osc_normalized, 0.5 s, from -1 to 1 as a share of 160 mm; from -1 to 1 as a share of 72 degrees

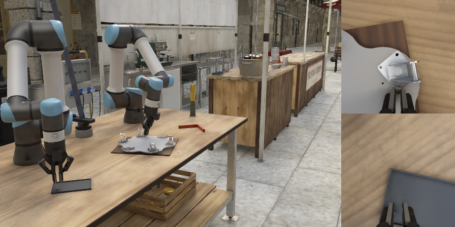R 423 -575 51, -3 1 -100, 56 83 -1, 11. L 375 104 54, -23 -4 -97, -17 99 0, 6. Camera 1423 -1412 576, -49 84 -23, 86 50 -2

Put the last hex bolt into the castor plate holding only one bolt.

[0.000, 0.000, 0.000, 0.000, 0.000, 0.000, 0.74, -0.004, 0.006, -0.009, 0.000, 0.000, 0.000, 1.00]
